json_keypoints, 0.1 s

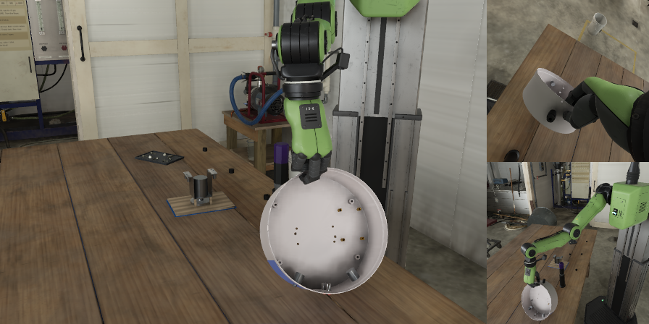R 625 -102 233, -45 -25 -86, 73 44 -52, 0, tips 16 47 121, 25 53 124, 9 55 125, -10 43 56. Base. Camera 1423 25 508, -91 -28 -31, -29 96 -1
{"arm": {"points": [678.5, -71.5, 335.8, 617.3, -106.2, 238.2, 631.9, -97.3, 227.9], "thumb": [16.1, 46.6, 120.9], "index": [24.9, 52.8, 124.0], "middle": [9.3, 55.3, 125.4], "ring": [-9.9, 42.7, 55.9]}, "base": [0.0, 0.0, 0.000]}

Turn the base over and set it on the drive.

{"arm": {"points": [677.3, -69.7, 355.1, 616.9, -104.4, 256.9, 631.7, -95.5, 246.7], "thumb": [18.3, 66.1, 110.2], "index": [20.9, 40.4, 118.2], "middle": [4.6, 38.8, 115.4], "ring": [-9.9, 42.4, 56.1]}}
